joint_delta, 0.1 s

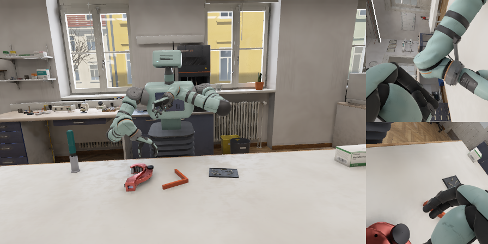R joints 43 27 -15 96 118 -126 -13, 465 -124 107, 0 0 -100, -20 98 0, 56, tips 13 5 104, 18 73 105, 3 74 105. L joints 80 31 -55 133 60 -104 57, 420 -64 303, 67 -1 -75, -28 92 -27, 0, tips 17 -37 68, 15 -41 105, 5 -37 63. Torso joints 223. Base. Camera 1527 21 515, -97 4 -22, 5 100 -3

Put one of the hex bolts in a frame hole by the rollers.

R501501499501501500502499t500501500i500500500 L389570587442598548415500t500499501i499500500m500501500 B500500500
